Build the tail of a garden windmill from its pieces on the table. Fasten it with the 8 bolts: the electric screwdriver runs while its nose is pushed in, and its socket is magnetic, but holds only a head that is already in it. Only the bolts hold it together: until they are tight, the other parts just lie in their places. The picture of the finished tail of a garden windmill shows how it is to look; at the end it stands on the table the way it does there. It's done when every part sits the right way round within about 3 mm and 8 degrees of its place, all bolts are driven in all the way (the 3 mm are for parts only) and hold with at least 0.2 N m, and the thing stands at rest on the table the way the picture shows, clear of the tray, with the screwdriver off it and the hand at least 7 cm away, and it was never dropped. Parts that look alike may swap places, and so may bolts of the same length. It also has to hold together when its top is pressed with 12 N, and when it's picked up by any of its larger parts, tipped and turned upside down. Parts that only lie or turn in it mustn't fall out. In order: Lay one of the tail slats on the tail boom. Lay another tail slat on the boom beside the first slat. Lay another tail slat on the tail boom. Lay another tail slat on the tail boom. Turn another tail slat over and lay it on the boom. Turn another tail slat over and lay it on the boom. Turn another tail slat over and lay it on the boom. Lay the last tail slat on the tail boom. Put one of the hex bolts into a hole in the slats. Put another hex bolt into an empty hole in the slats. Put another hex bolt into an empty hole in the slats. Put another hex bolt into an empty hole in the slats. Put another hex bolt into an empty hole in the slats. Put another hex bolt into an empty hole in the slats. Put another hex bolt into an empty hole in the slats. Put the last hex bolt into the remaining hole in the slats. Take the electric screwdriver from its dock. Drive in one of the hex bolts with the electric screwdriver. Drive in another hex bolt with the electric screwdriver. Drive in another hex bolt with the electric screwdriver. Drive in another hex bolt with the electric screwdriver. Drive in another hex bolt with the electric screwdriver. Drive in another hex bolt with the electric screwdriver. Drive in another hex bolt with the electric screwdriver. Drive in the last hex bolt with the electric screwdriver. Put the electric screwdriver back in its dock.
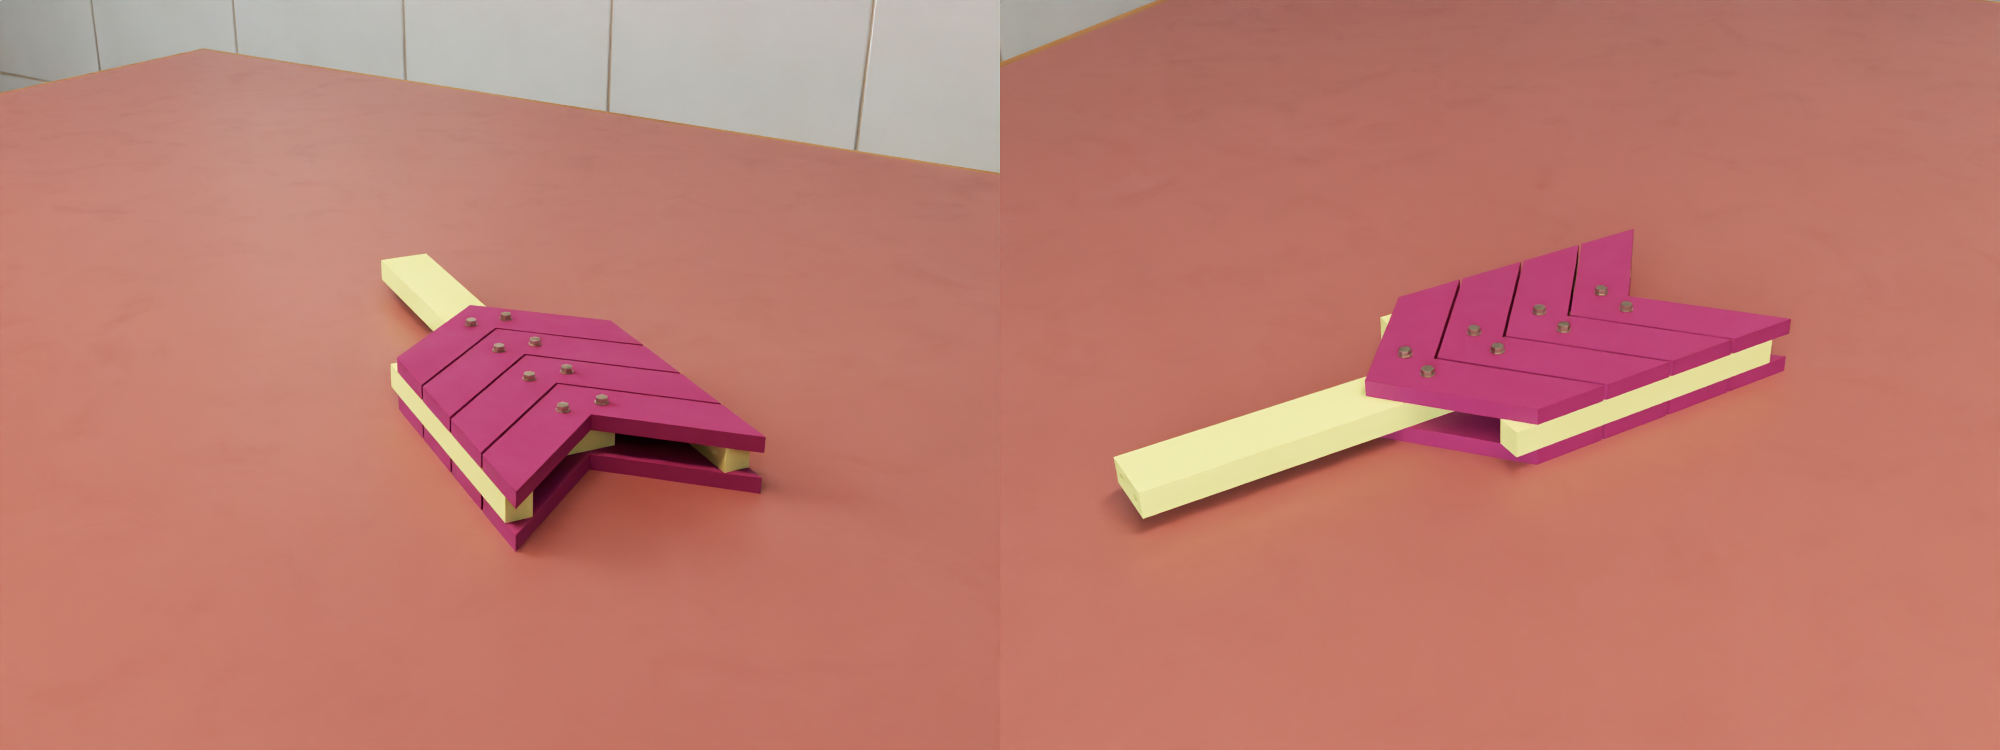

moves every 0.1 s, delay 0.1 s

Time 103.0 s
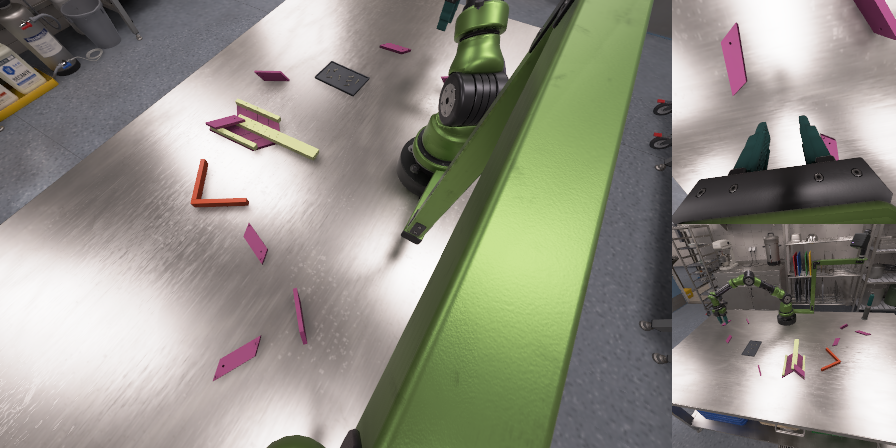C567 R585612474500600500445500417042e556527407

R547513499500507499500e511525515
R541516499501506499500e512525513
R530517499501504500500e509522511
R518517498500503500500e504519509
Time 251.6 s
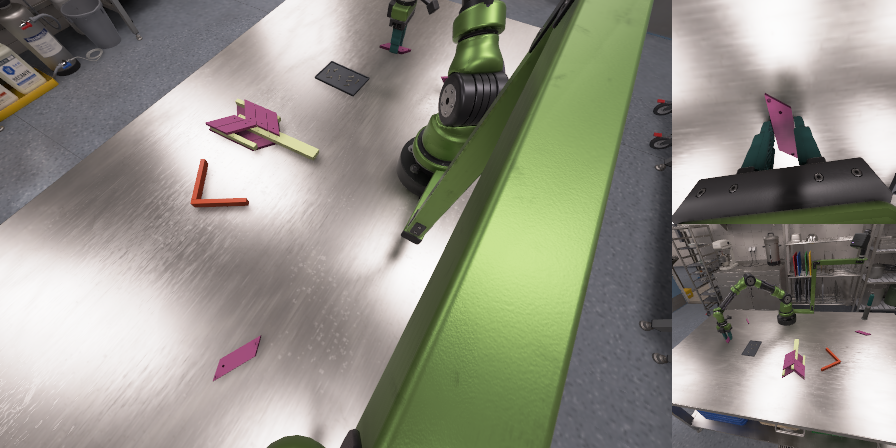C567 R547627471500600500455500411027e551527406

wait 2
R500500499500500500492
hold
R500500500
hold
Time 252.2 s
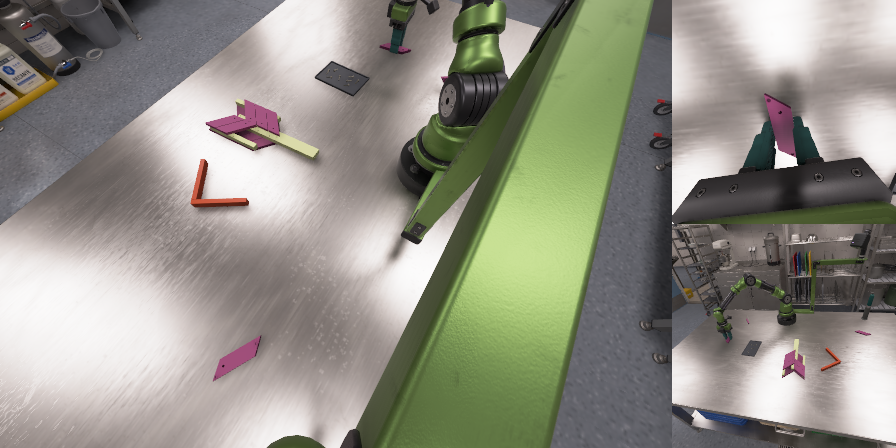C567 R547627471500600500455500411027e551527406

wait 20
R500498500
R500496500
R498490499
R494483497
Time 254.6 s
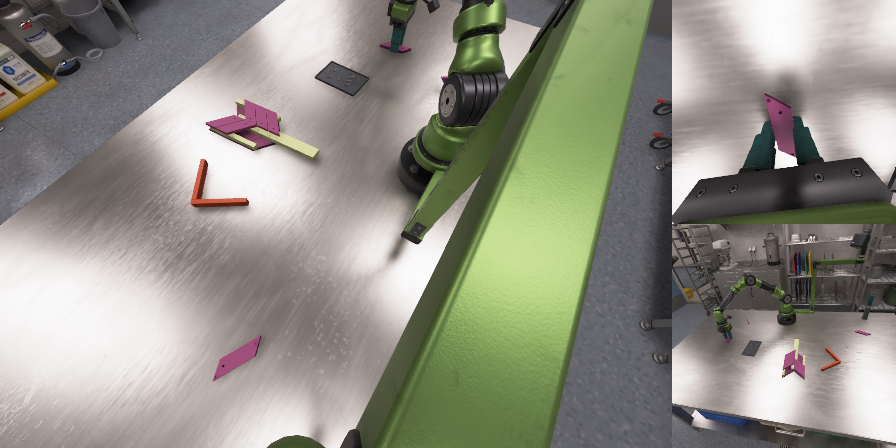C567 R547626471500600500455500411027e551527406

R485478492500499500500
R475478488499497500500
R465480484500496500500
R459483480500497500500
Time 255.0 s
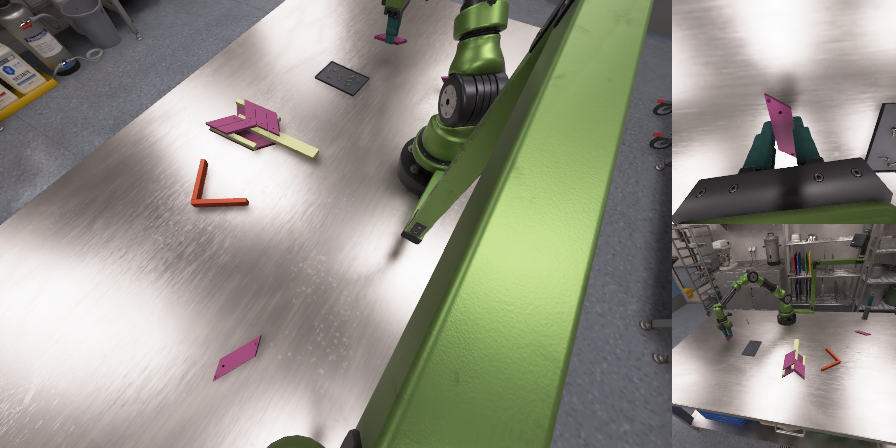C567 R539617467501600500457500410027e548521401

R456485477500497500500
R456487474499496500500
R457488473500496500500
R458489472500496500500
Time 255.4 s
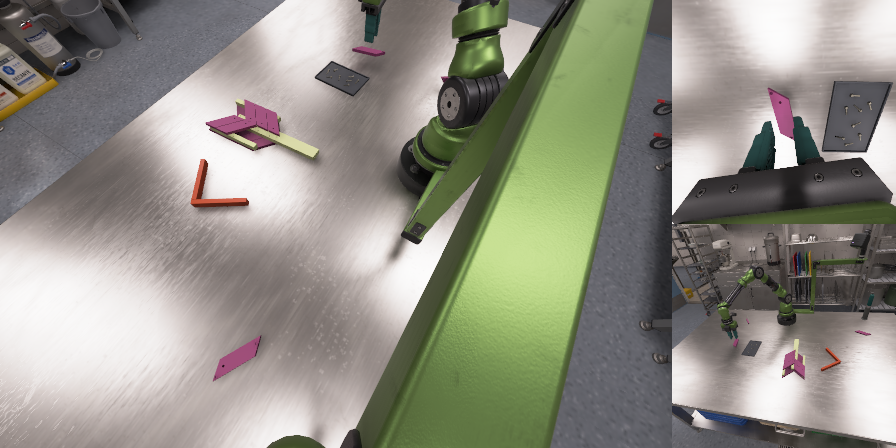C567 R520611457501600500462500407027e542515394

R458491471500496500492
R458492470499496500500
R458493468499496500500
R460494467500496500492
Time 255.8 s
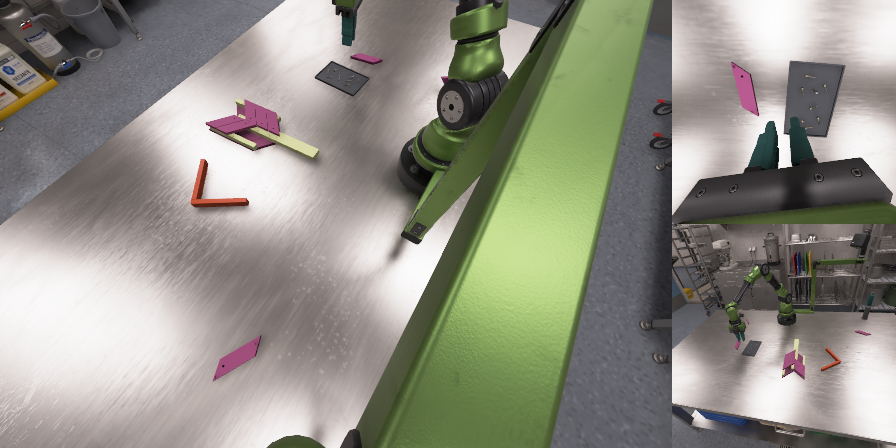C567 R502607445501600500468501405019e536511386

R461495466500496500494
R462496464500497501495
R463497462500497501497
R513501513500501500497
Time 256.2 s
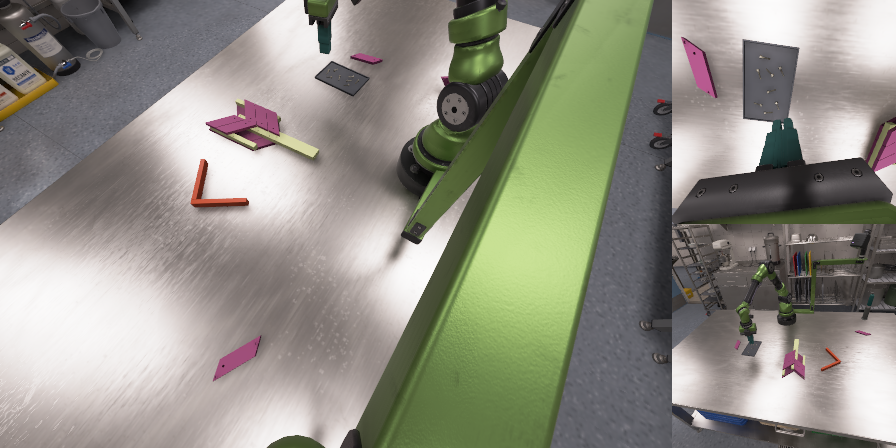C567 R486605429500600501472501404000e531509379

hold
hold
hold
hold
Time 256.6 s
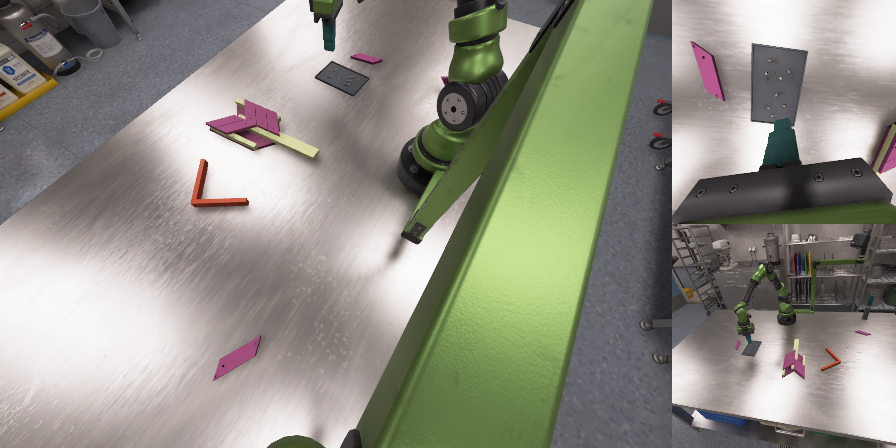C567 R491606434501600501471501404000e532509380

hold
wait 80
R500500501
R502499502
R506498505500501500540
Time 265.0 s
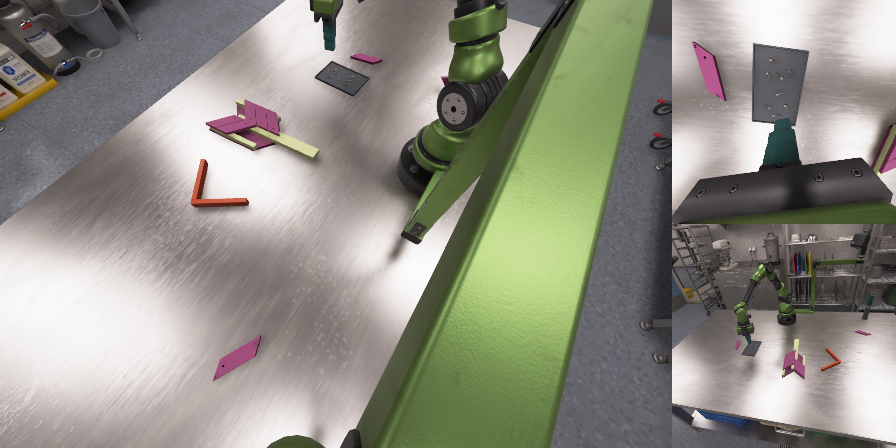C567 R491606435501600501471501404000e532510381

R515496512500502500540
R524496520500503500540
R532500527500504500540
R538507530500505500528
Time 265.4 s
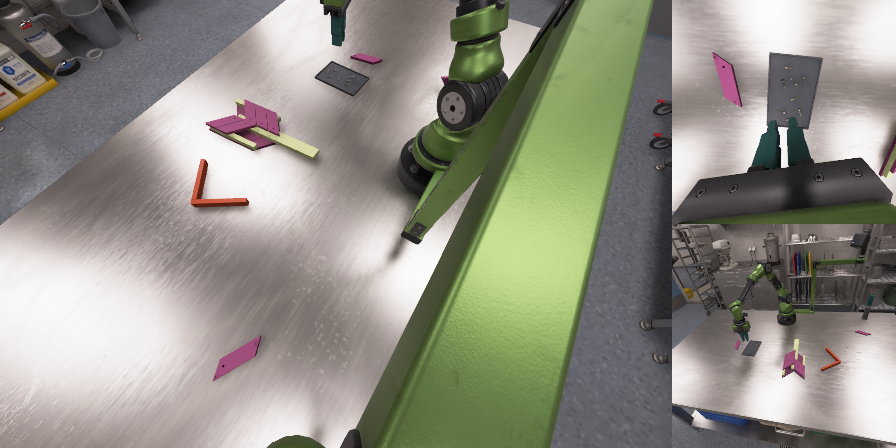C567 R499604441501600501468501405022e534510382

R540516530500505500500
R538523528500504500500
R532528523500504500500
R526529518500503500500
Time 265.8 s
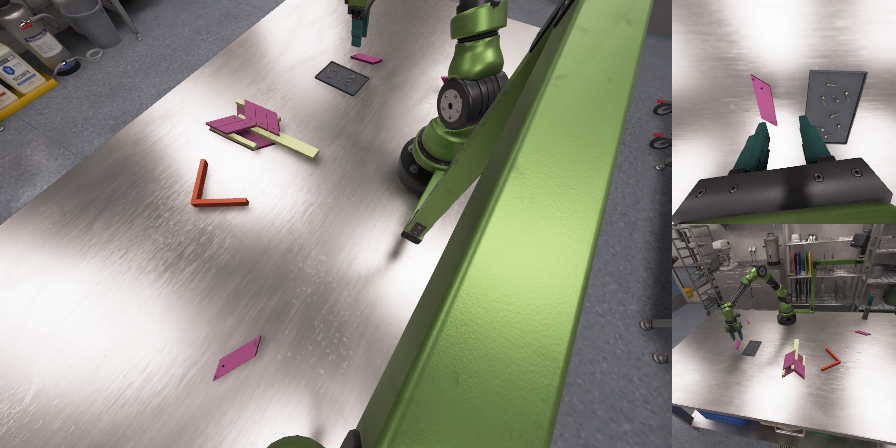C567 R515612454501600500462500408042e538513390

R517526511500502500500
R510521506
R504513502
R501506500
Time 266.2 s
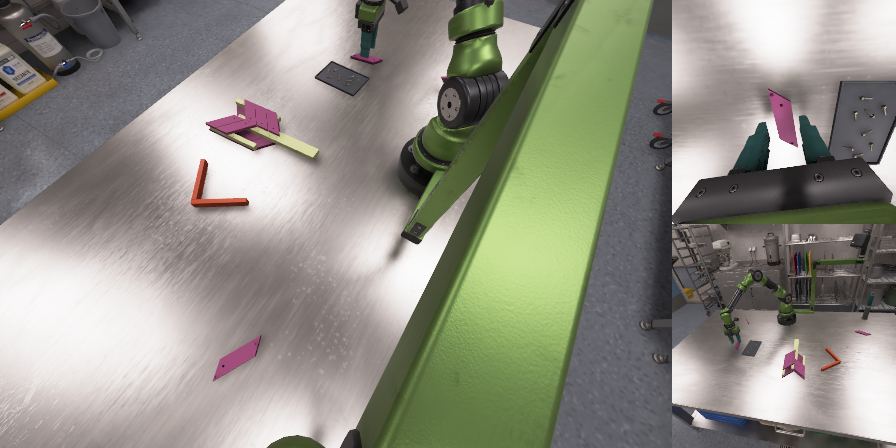C567 R521622458501600500459500409042e540519397

hold
R499501500
hold
R500500500
hold
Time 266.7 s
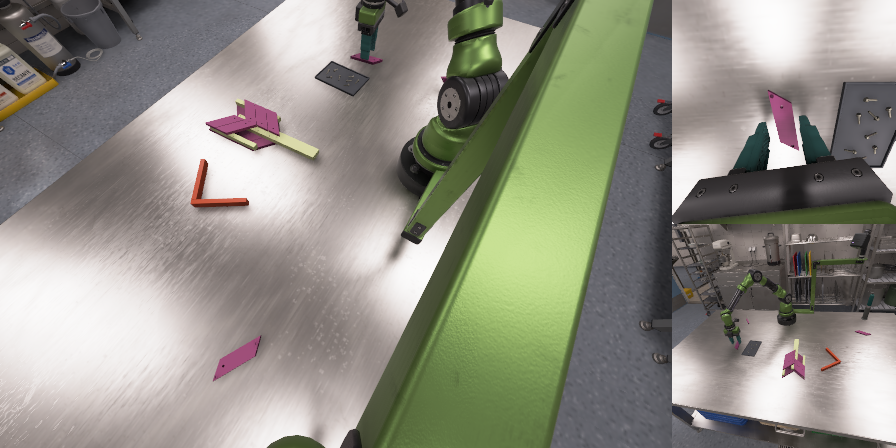C567 R521623458501600500459500409042e539520398

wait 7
R500502500
R500504500
R500507499
R500509499
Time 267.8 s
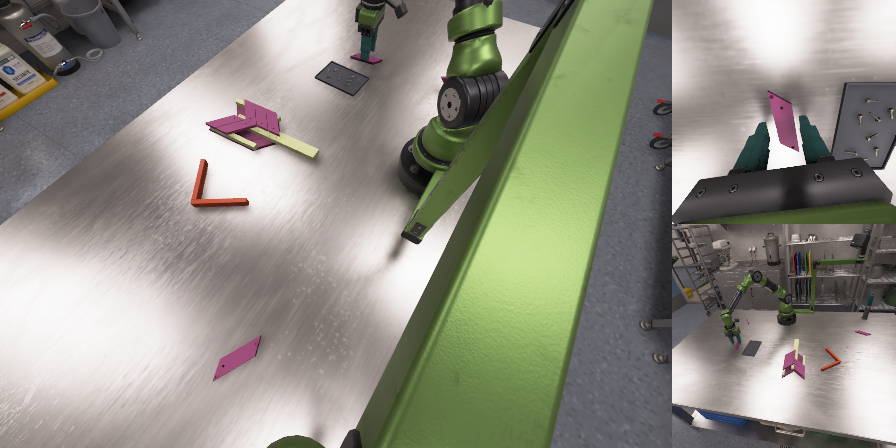C567 R521624458500600500459500409042e539520398

R500509499500501500500
R500506499500501500492
hold
R500501500
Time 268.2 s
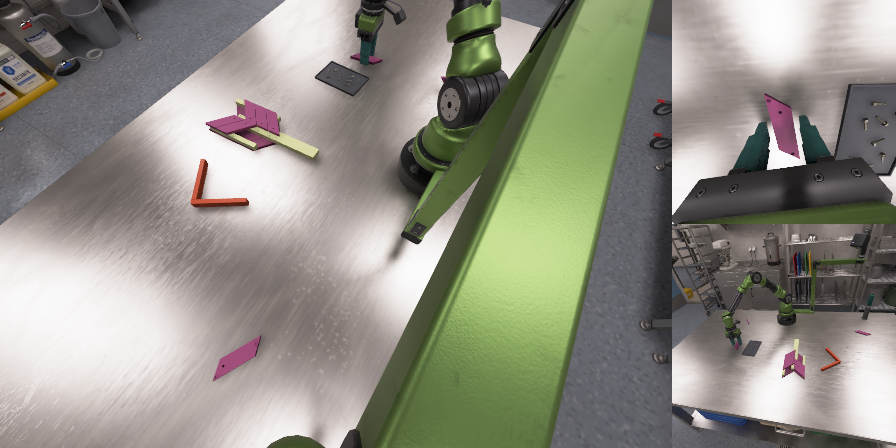C567 R521627457500600500459500409042e539521399

hold
R500500500500500500492
hold
R500500500500500500492
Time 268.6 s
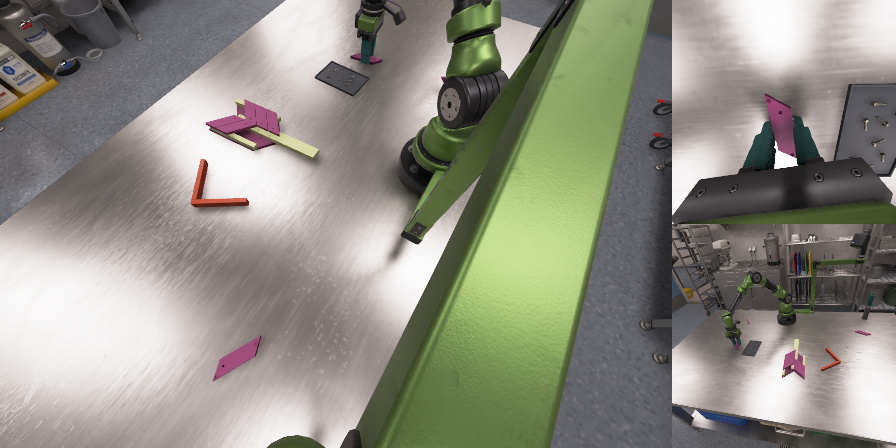C567 R521627457500600500459500409028e539521399

hold
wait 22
R500498500
R500496500
R497489499
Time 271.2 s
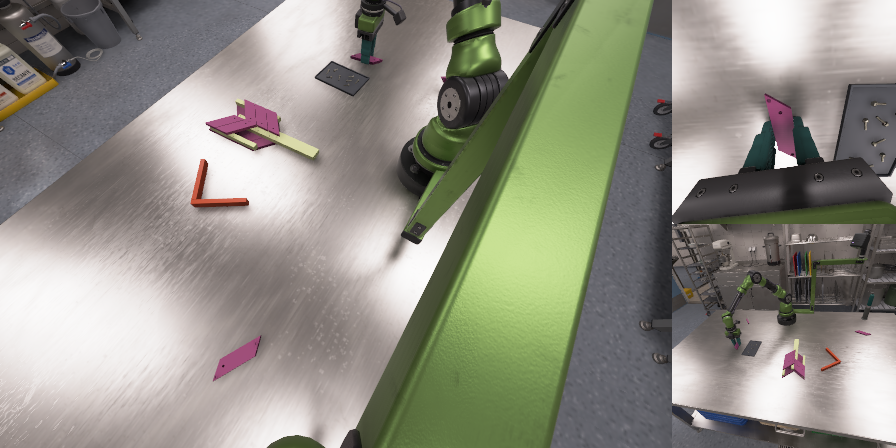C567 R521627457500600500459500409027e539521399

R494482496500499500500
R485477491500498500500
R475477483500497500500
R466478476500497500500
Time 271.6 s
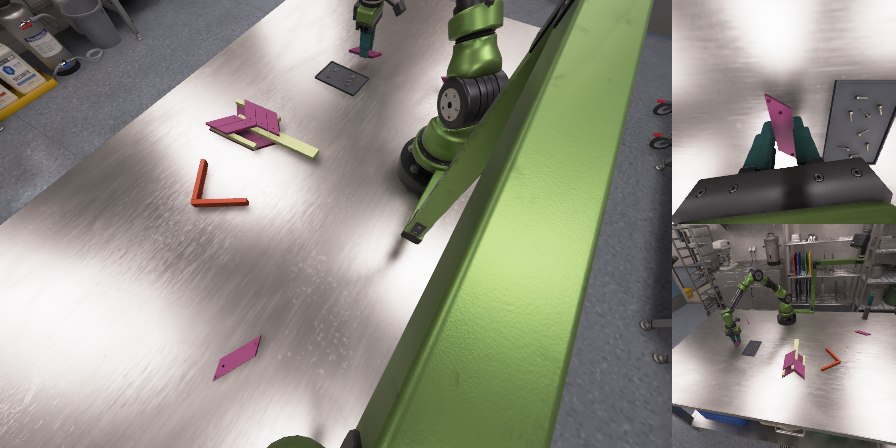C567 R518621455500600500460500408027e539518395

R461481472500496500500
R460485470500496500500
R461487469500496500500
R461489467499496500500
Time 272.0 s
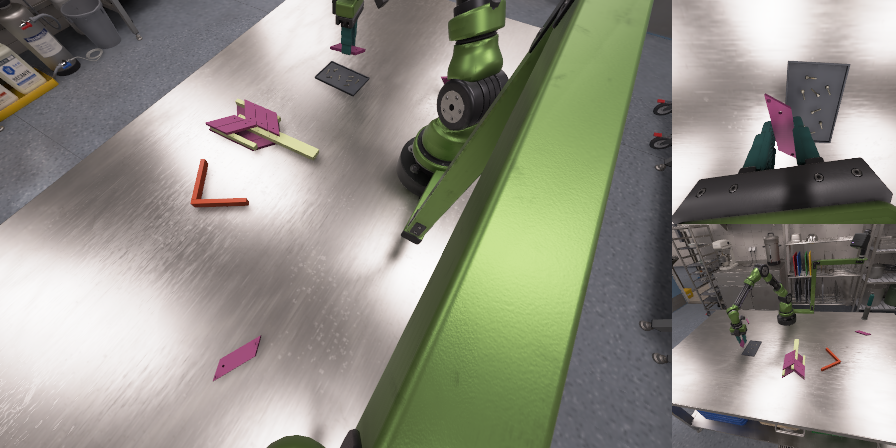C567 R503612444501600501465501406027e534512386

R461489465499496500500
R461490463500496500500
R462492462500495500500
R463494460500495500500
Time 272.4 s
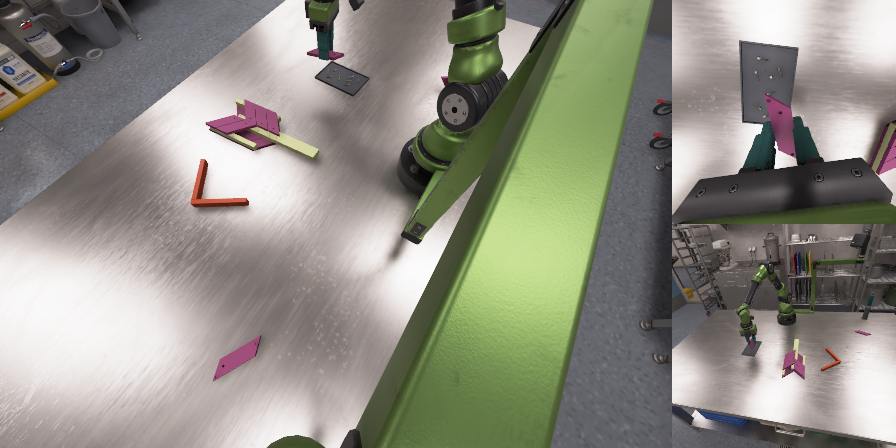C567 R486608429501600501470501404027e529509379

R464494458500496500500
R465495456500496500500
R466496455499495500500
R468498454499495500500
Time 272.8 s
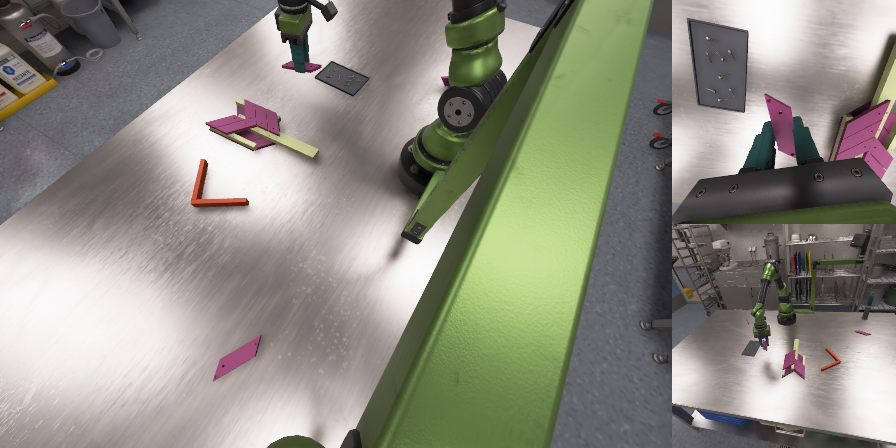C567 R471605411501600501477501403027e525508372

R470498453500496500500
R471499452500496500500
R473499452500495501500
R474501451500495501500
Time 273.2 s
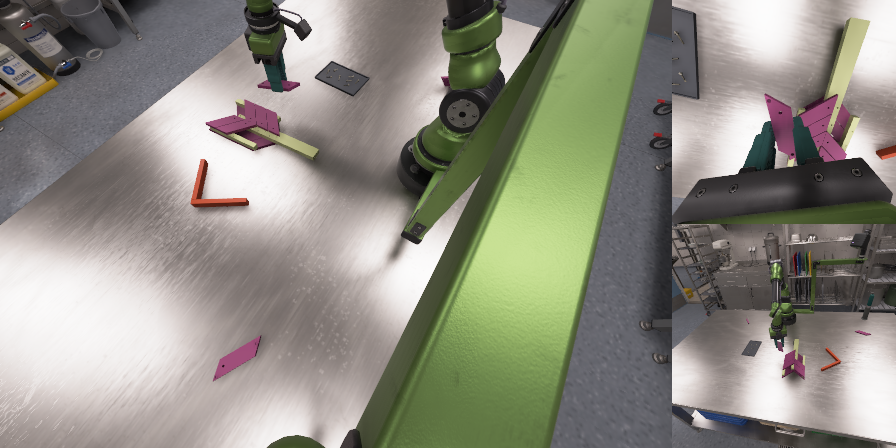C567 R458604391501600501483501401027e520508365

R475501450500496500500
R477502449499496500500
R479504449499496500500
R481506448500496500500
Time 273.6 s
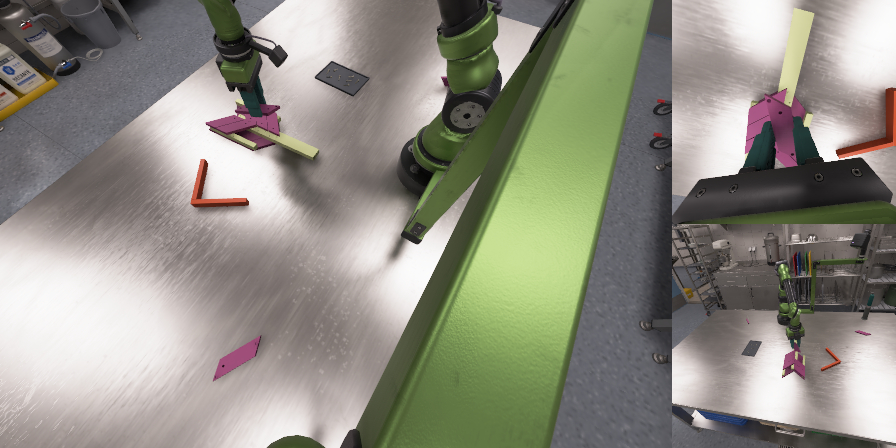C567 R447605370501600501490501400027e514510359

R482507448500495500500
R484508449500495500500
R486509451500496501500
R488511451500496501500
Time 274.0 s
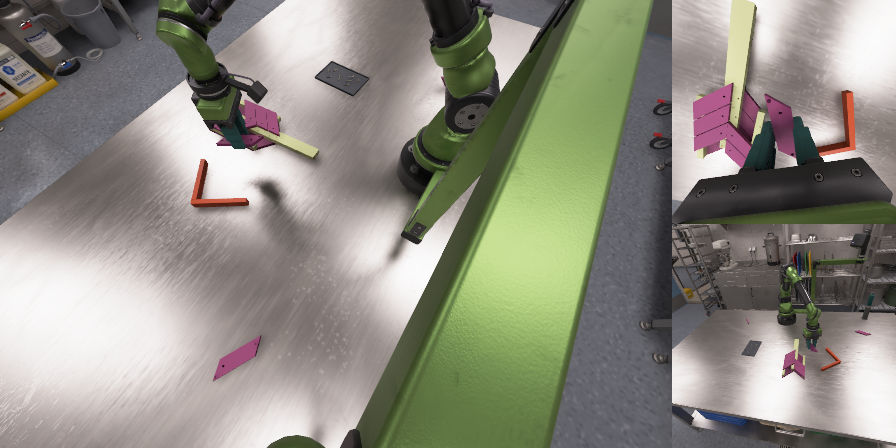C567 R440608348501600501497501400027e508514352

R490513449500496500500
R492516454500496500500
R494518462500497500500
R496518474499498500500
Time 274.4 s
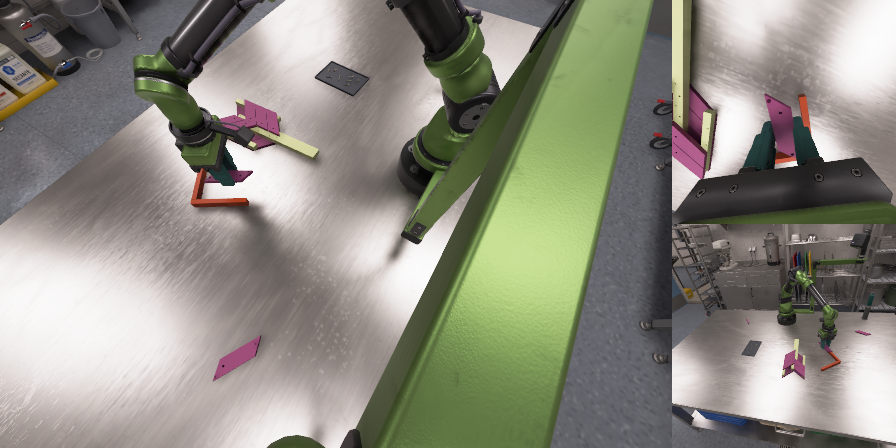C567 R435613327501600502503502400027e501519343

R498516486
R499512495
R500507498
R500503500
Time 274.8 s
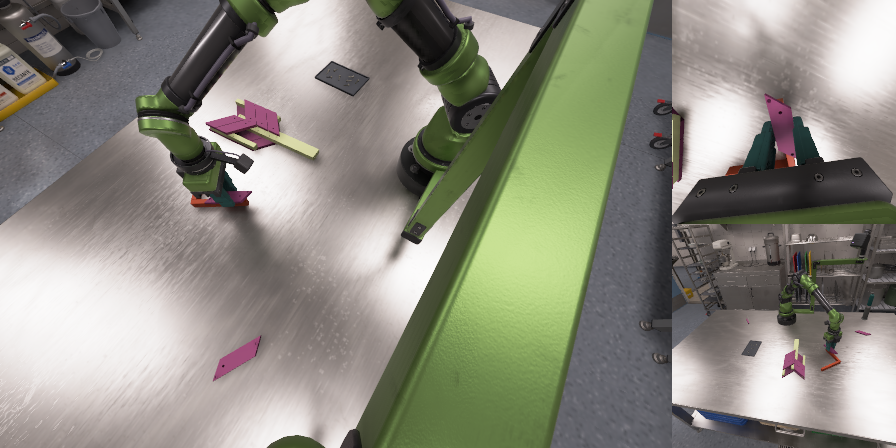C567 R434620319501600501504501400027e498523340

hold
hold
hold
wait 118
R500502500
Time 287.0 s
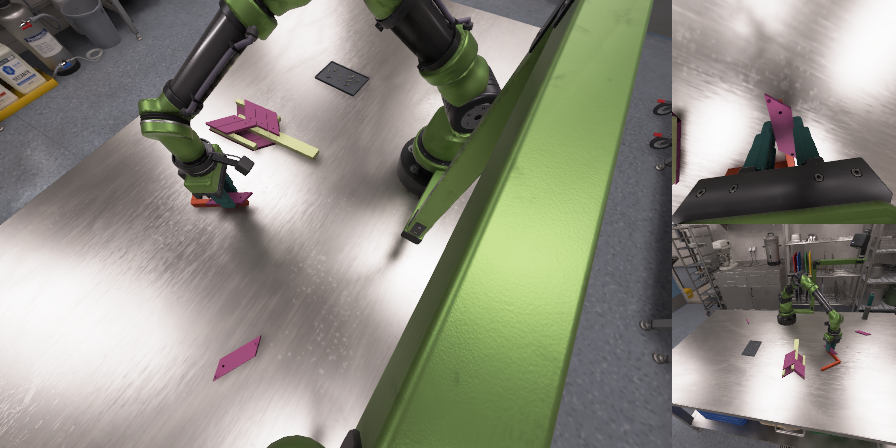C567 R434621319501600501504501400027e497524340

R500503500
R500504500
R500504500
hold
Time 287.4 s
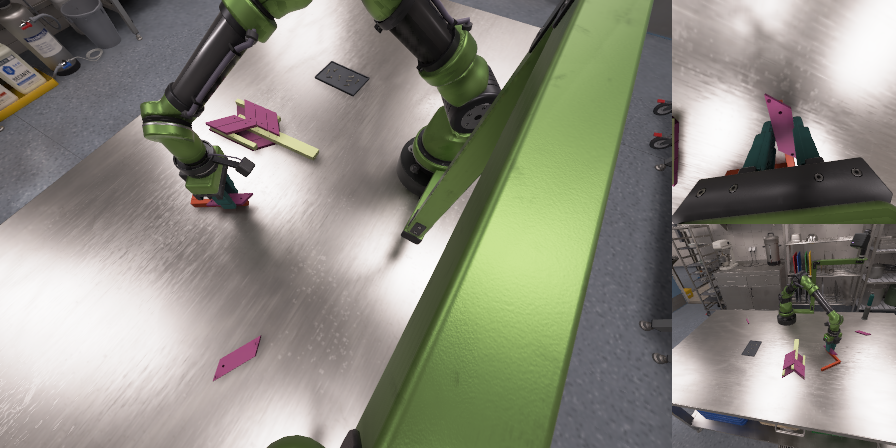C567 R434622319501600501504501400027e497524340

R500501500500500500514
R500500500500500500511
hold
hold
hold
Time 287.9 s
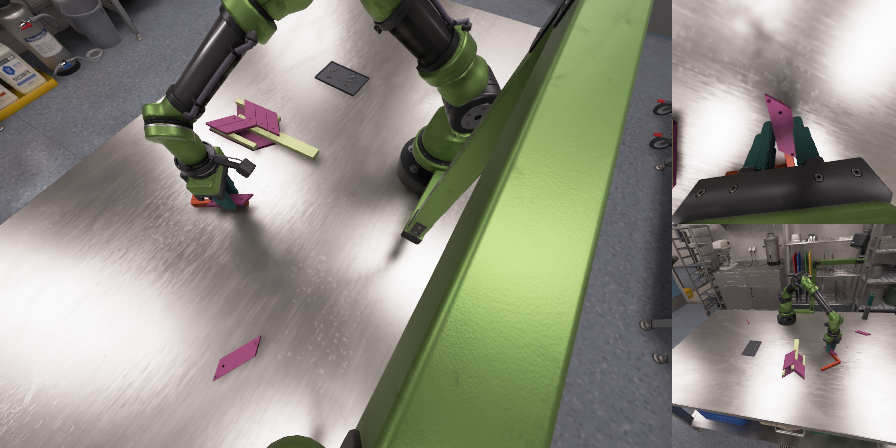C567 R434622319501600501504501400028e497524340

hold
hold
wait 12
R500500500503500500500
R500499500506500500500
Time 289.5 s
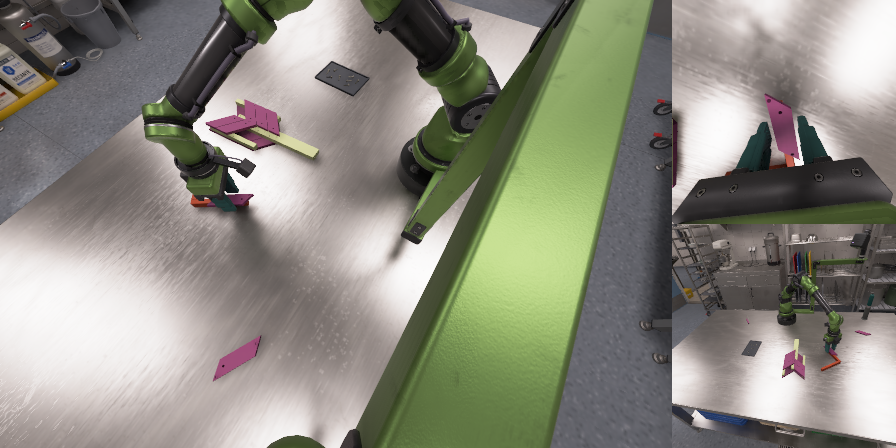C567 R434622319501600501504501400038e497524340

R499498499513500501500
R499497498522500501500
R499496496528500501500
R500496494530500501500
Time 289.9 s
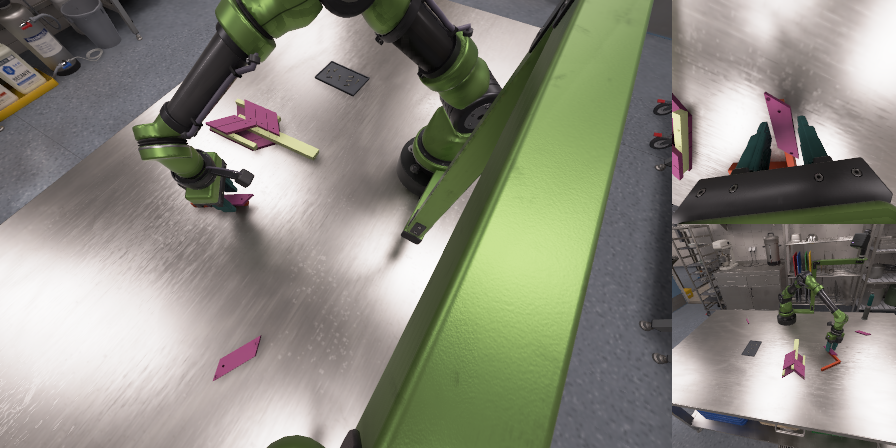C567 R434622319500598520504520402038e497526331

R500498494530499501500e496526461
R500500495530499501492e493533469
R500501497531500501500e491541471
R500501497533500501500e493548469
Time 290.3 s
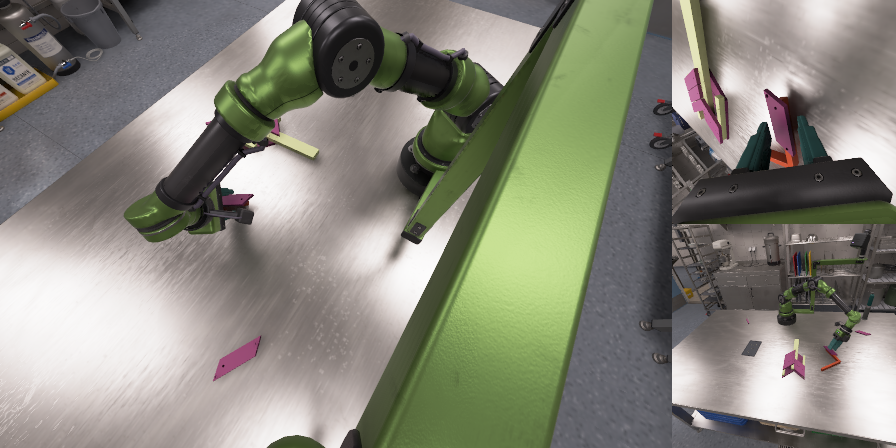C567 R434620317498580560504560420038e495537314

R500502499531499501500e494550475
R500502500527499501500e494548484
R500502502520500501492e495536493
R500503505512500501500
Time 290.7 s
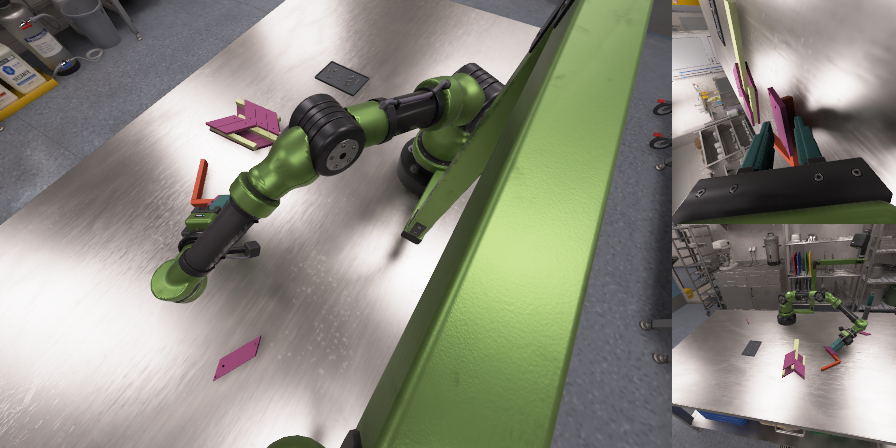C567 R434621316497547588502588453030e492557304

R500502506505500500497
R500501506502500500500e496501505
R500501505
R500501503500500500492
